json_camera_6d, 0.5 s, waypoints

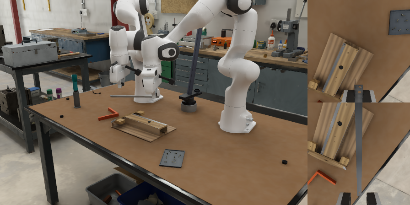R -165 -92 1531, 3 95 32, -25 32 -91, 22. L 4 -39 1503, 9 94 32, -25 33 -91, 10. Camera 686, -1 -95 -33
{"right": {"position": [-0.165, -0.092, 1.531], "rotation": [0.967, 0.056, -0.248, -0.253, 0.319, -0.914], "gripper": 0.022}, "left": {"position": [0.004, -0.039, 1.503], "rotation": [0.965, -0.001, -0.264, -0.249, 0.327, -0.912], "gripper": 0.010}}

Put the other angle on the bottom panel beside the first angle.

{"right": {"position": [-0.163, -0.043, 1.546], "rotation": [0.967, 0.014, -0.253, -0.245, 0.313, -0.918], "gripper": 0.022}, "left": {"position": [0.004, -0.039, 1.503], "rotation": [0.965, -0.001, -0.264, -0.249, 0.327, -0.912], "gripper": 0.008}}
